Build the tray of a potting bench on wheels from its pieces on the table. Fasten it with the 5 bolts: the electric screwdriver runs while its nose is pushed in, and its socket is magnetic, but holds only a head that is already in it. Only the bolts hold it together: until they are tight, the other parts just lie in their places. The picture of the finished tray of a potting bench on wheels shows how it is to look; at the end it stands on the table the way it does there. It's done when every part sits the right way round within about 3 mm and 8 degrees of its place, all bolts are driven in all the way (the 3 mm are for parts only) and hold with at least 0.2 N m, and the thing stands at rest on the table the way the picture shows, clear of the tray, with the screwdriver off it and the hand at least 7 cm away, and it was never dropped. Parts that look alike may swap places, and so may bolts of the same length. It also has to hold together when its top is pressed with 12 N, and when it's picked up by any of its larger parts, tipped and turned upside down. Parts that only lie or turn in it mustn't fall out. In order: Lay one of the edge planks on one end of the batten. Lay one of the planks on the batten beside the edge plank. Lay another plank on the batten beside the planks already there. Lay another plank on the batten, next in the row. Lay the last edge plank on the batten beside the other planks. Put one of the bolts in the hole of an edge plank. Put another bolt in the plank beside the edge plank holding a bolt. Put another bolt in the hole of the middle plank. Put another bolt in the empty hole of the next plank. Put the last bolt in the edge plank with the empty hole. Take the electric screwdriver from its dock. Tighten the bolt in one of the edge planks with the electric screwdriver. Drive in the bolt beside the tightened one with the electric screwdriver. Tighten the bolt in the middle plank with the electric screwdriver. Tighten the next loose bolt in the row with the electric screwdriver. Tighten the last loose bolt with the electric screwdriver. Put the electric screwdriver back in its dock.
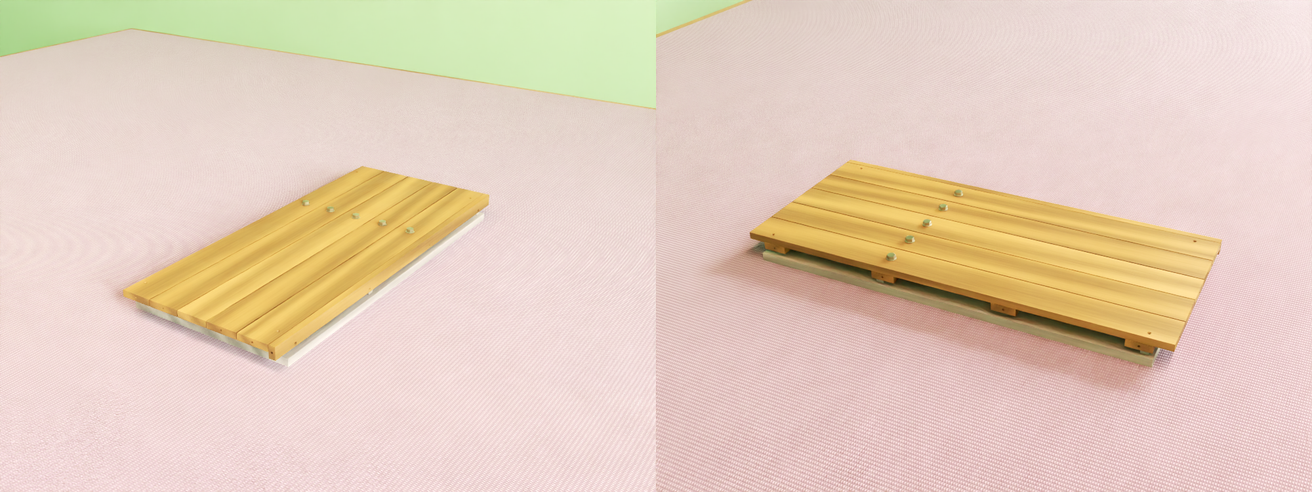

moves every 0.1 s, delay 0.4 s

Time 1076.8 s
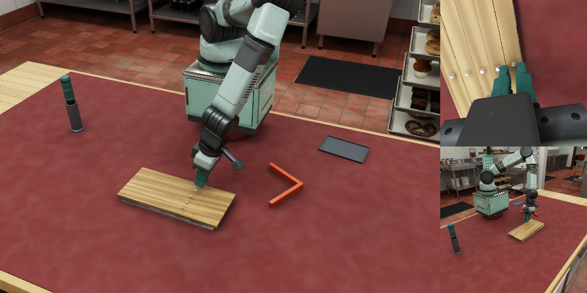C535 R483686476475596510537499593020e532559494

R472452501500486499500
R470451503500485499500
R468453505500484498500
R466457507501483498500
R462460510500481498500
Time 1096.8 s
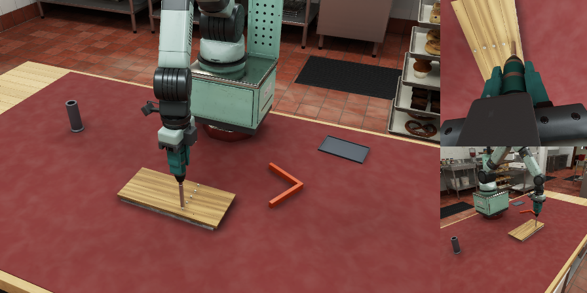C535 R473660453500600500460500409032e481540505

R500501499
hold
R501500500
hold
hold
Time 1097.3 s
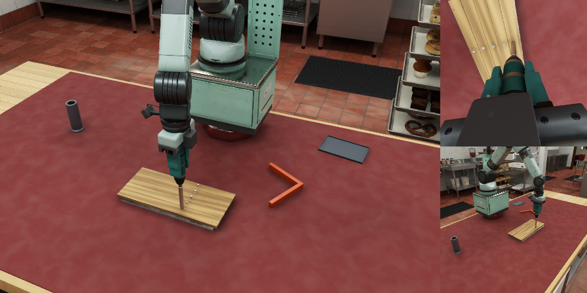C535 R473661452499600501460500409032e481540505

R501500501
R500500501
hold
R499500499
R500501499
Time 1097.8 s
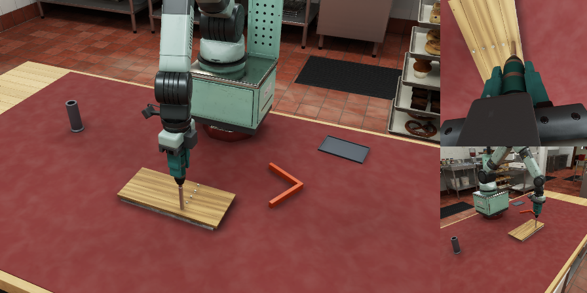C535 R473661453499600500460500409032e481540505

hold
R501503500
R500504500
R500505500
R500505500
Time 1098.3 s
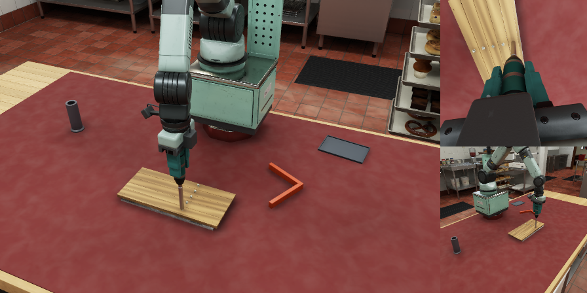C535 R473661452499600501460500409032e481540505

R501505500
hold
hold
hold
hold
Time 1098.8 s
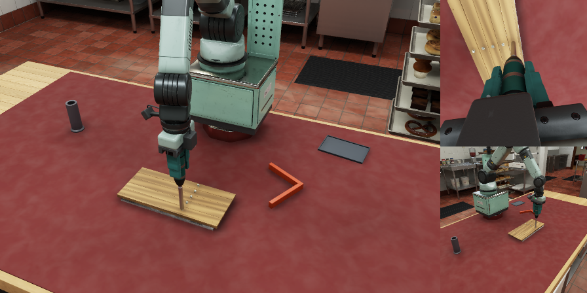C535 R473662453499600501460501409032e481541504

hold
Re483504502
hold
hold
hold
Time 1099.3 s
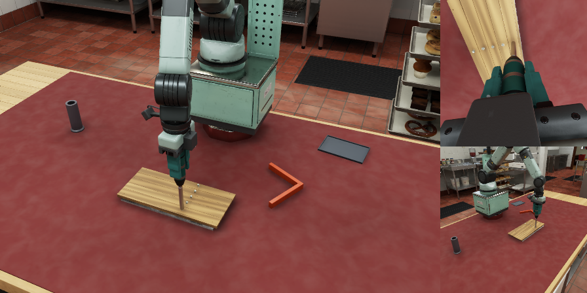C535 R473662453499600501460500409032e481541504

R501501500
R501498500
R501498500
R500499500
R500499499
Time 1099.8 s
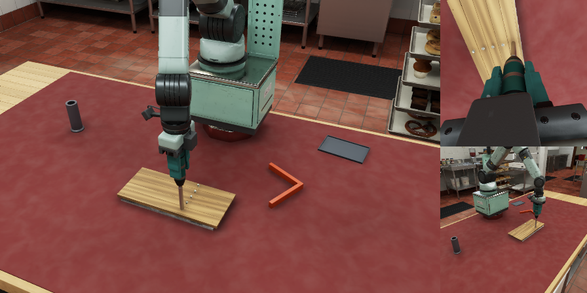C535 R473662453499600501460500409032e477541505

R500499498
R501499498
hold
R502499499
R502499500
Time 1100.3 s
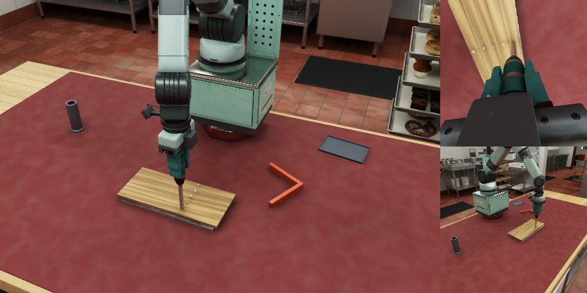C535 R473662452500600501460501409032e477541505

hold
R501499501
R500499502
R499499502
hold
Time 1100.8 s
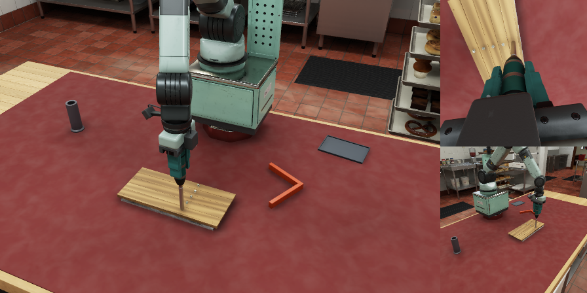C535 R474662452499600501460500409032e478541505

R499499500
R499499500
R499499499
R499499499
hold
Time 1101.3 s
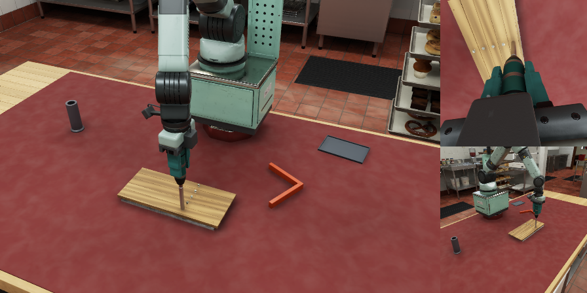C535 R473662453500600500460500409032e477541506

R500500499
R501501500
R500502500
R500503500
R500505500
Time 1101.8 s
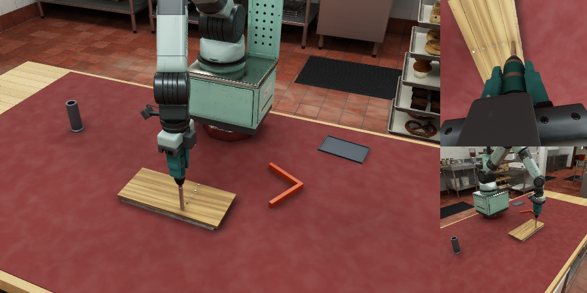C535 R473662453500600500460501409032e476541505

R500505500
hold
hold
hold
hold
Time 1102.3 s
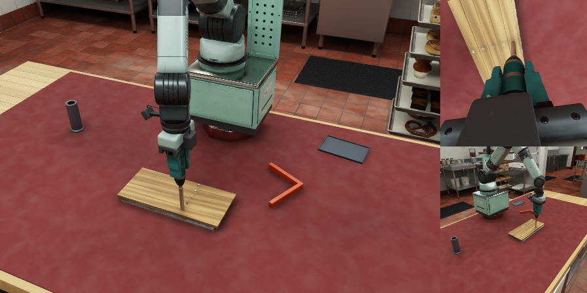C535 R473662452500600501460501408032e476541505

hold
hold
Re490503501
hold
R499504501
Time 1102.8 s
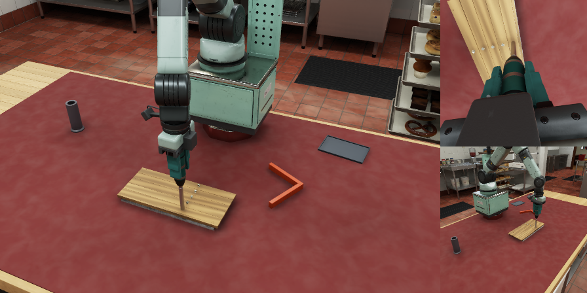C535 R473662452500600501460501408032e476541505

hold
R500505501
hold
hold
hold
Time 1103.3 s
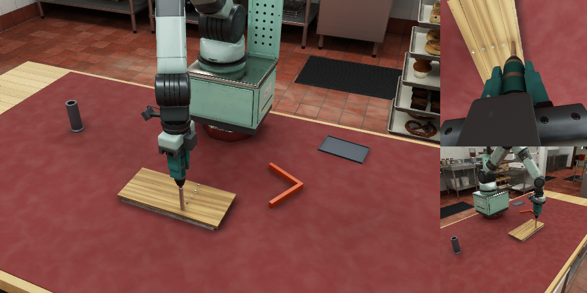C535 R473663452500600501460500408032e474542506

hold
R499504501
hold
hold
R500505500
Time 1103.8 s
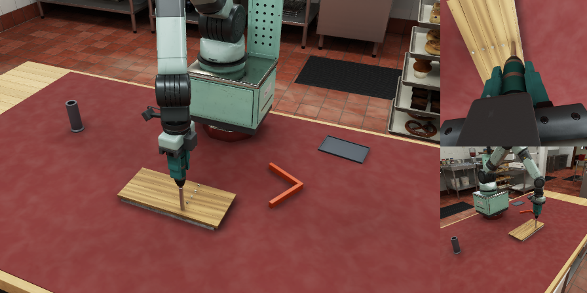C535 R473663453500600500460500408032e474542505

hold
hold
hold
hold
hold
